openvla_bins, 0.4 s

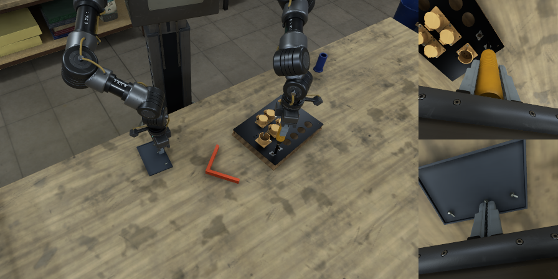R -192 41 1252, -3 60 80, -45 -72 53, 2. L 257 -38 1104, -3 60 80, -12 79 -60, 30. Base. Camera 1047, 3 -60 -80

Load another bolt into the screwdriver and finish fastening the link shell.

130 117 112 126 128 123 1 128 130 130 128 128 128 0 128 128 128
